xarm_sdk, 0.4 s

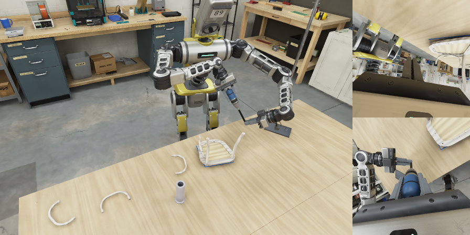R 350 72 263, 36 45 -82, -24 -80 -55, 35. L 414 152 130, -52 -63 -58, 77 -64 0, 3. Base. Camera 1291 -470 907, -78 19 -60, 23 97 2
right.set_servo_cartesian([350.0, 72.0, 262.8, -146.4, -10.4, -23.4])
right.set_gripper_position(267)
left.set_servo_cartesian([414.2, 152.1, 130.3, 179.9, 54.6, 50.5])
left.set_gripper_position(22)
base.move(0.0, 0.0, 0.0)

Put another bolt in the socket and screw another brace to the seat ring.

right.set_servo_cartesian([350.2, 73.2, 262.9, -148.6, -16.4, -14.5])
right.set_gripper_position(192)
left.set_servo_cartesian([413.5, 151.1, 131.3, 180.0, 54.8, 50.3])
left.set_gripper_position(42)
base.move(0.0, -0.1, 0.0)
